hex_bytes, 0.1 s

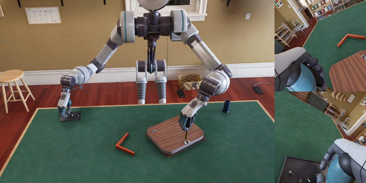R -535 1020 1308, 0 100 -8, -30 -8 -95, 2, tips 24 42 133, 27 74 135, 9 54 92. L 259 852 985, 0 100 1, 79 -1 61, 22, tips 22 -36 153, 34 -78 154, 9 -80 155. Base. Camera 1795, -1 53 85, 100 3 0

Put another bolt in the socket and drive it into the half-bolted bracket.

80680982B80E7FF7E6FB08008008008008008008008008007FC80A80E800800800F03800800800800800800800800800800800800
